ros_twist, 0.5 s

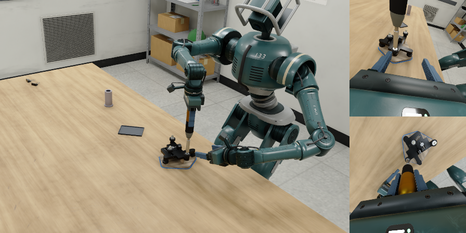R 506 75 219, 0 0 -100, -50 -86 0, 34. L 462 141 98, 0 -93 -37, -100 0 0, 80. Base. Camera 1401 1041 948, -57 -67 -48, -78 62 6

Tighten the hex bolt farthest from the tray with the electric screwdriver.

right_twist: {linear: {x: -0.001, y: 0.000, z: 0.016}, angular: {x: 0.00, y: 0.00, z: 0.00}}
right_gripper: {position: 0.001}
left_twist: {linear: {x: 0.000, y: 0.000, z: 0.000}, angular: {x: 0.00, y: 0.00, z: 0.00}}
left_gripper: {position: 0.080}
cmd_vel: {linear: {x: 0.000, y: 0.000}, angular: {z: 0.000}}
